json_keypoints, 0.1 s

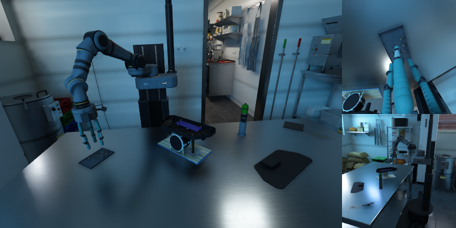R 556 -267 84, -1 5 -100, -13 -99 -5, 56. Base. Camera 1294 107 512, -93 3 -37, 5 100 -5
{"arm": {"points": [556.4, -272.9, 203.6, 560.6, -229.2, 85.7, 550.9, -304.1, 81.8]}, "base": [0.0, 0.0, 0.000]}

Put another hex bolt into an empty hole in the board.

{"arm": {"points": [555.2, -287.9, 182.7, 559.9, -249.4, 63.0, 550.0, -324.3, 62.4]}, "base": [0.0, 0.2, 0.000]}
